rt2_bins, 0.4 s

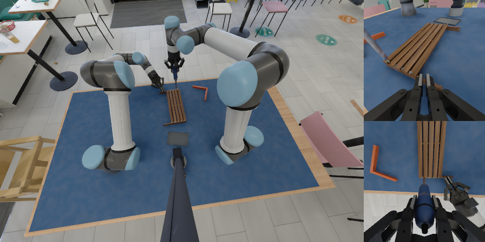R 590 -50 235, 0 0 -100, -5 100 0, 30. L 602 69 42, -72 -46 -52, -50 86 -8, 5. Camera -99 -8 842, 43 -6 -90, -13 -99 0

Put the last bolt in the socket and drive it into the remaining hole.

0 128 129 126 128 128 128 255 128 128 128 128 128 128 232
